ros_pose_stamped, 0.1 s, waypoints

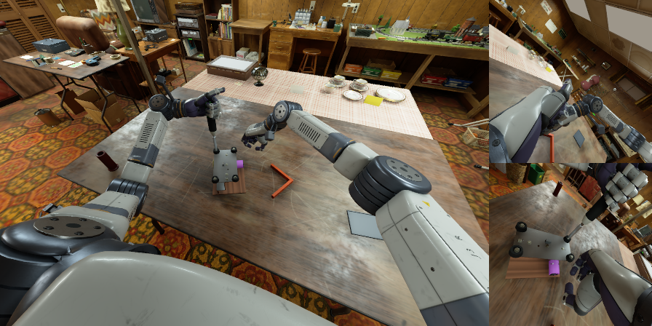R 604 183 157, 1 0 -100, 9 100 0, 7, tips 17 31 106, 18 63 108, 7 44 74, -10 40 66, -21 39 60. L 564 287 333, -26 -96 -5, -96 26 -4, 0, tips 54 -100 78, 23 -37 60, 5 -31 62, -12 -28 58, -28 -41 72. Base. Head 22 49. Camera 122 29 656, 60 24 -76, 37 -93 0
right_pose: {position: {x: 0.6044, y: 0.1832, z: 0.1570}, orientation: {x: 0.043, y: 0.999, z: -0.001, w: 0.003}}
right_gripper: {position: 0.0073}
right_thumb: {thumb_x: 0.0172, thumb_y: 0.0308, thumb_z: 0.1063}
right_index: {index_x: 0.0180, index_y: 0.0628, index_z: 0.1078}
right_middle: {middle_x: 0.0066, middle_y: 0.0435, middle_z: 0.0745}
right_ring: {ring_x: -0.0101, ring_y: 0.0403, ring_z: 0.0659}
right_little: {little_x: -0.0210, little_y: 0.0387, little_z: 0.0600}
left_pose: {position: {x: 0.5643, y: 0.2867, z: 0.3333}, orientation: {x: 0.429, y: -0.585, z: 0.431, w: 0.537}}
left_gripper: {position: 0.0000}
left_thumb: {thumb_x: 0.0540, thumb_y: -0.0995, thumb_z: 0.0777}
left_index: {index_x: 0.0227, index_y: -0.0369, index_z: 0.0605}
left_middle: {middle_x: 0.0054, middle_y: -0.0305, middle_z: 0.0617}
left_ring: {ring_x: -0.0116, ring_y: -0.0282, ring_z: 0.0577}
left_little: {little_x: -0.0281, little_y: -0.0405, little_z: 0.0725}
base: {forward: 0.0000, left: 0.0000, turn_left: 0.000}
head: {pan: 0.384, tilt: 0.862}

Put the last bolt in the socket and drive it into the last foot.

right_pose: {position: {x: 0.6038, y: 0.1826, z: 0.1572}, orientation: {x: 0.044, y: 0.999, z: 0.001, w: -0.001}}
right_gripper: {position: 0.0085}
right_thumb: {thumb_x: 0.0176, thumb_y: 0.0304, thumb_z: 0.1065}
right_index: {index_x: 0.0182, index_y: 0.0621, index_z: 0.1069}
right_middle: {middle_x: 0.0066, middle_y: 0.0436, middle_z: 0.0746}
right_ring: {ring_x: -0.0102, ring_y: 0.0403, ring_z: 0.0654}
right_little: {little_x: -0.0212, little_y: 0.0392, little_z: 0.0597}
left_pose: {position: {x: 0.5642, y: 0.2872, z: 0.3303}, orientation: {x: 0.429, y: -0.585, z: 0.430, w: 0.537}}
left_index: {index_x: 0.0220, index_y: -0.0387, index_z: 0.0591}
left_middle: {middle_x: 0.0054, middle_y: -0.0359, middle_z: 0.0561}
left_ring: {ring_x: -0.0112, ring_y: -0.0329, ring_z: 0.0547}
left_little: {little_x: -0.0282, little_y: -0.0405, little_z: 0.0709}
base: {forward: 0.0000, left: 0.0005, turn_left: 0.000}
head: {pan: 0.382, tilt: 0.862}
